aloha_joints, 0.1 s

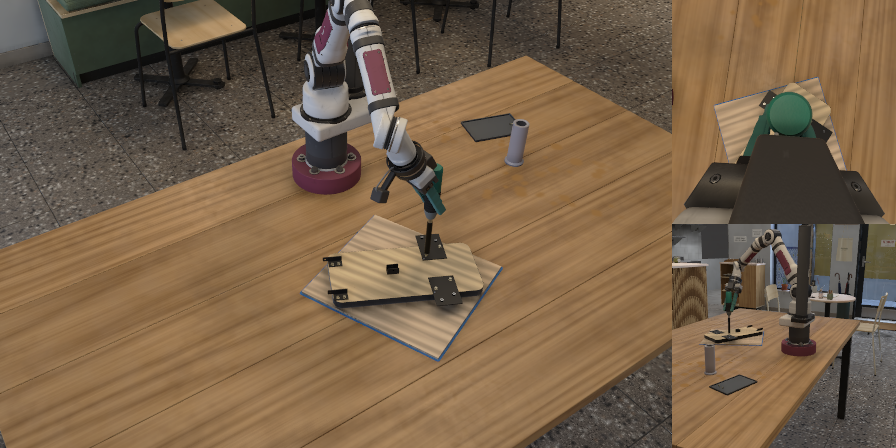R joints 17 30 98 9 78 -148, 392 -3 171, -2 50 -87, 100 4 0, 30. Camera 1183 -754 1045, -63 42 -65, 55 83 0
[0.302, 0.532, 1.712, 0.158, 1.353, -2.583, 0.37]

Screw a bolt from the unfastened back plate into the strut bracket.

[0.302, 0.536, 1.718, 0.166, 1.340, -2.584, 0.00]
